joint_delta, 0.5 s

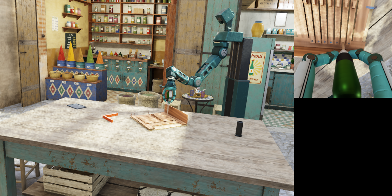R joints -18 38 81 34 -97 125, 557 212 132, 4 -2 -100, -13 -99 1, 24, tips 0 -19 151, 18 11 151, -18 10 151. Torso joints 641. Base. Camera 1077 2058 605, -18 -96 -23, -98 17 5

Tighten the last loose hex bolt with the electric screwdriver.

R501507505507477494485t502522488i464483474m534493480 B500500500
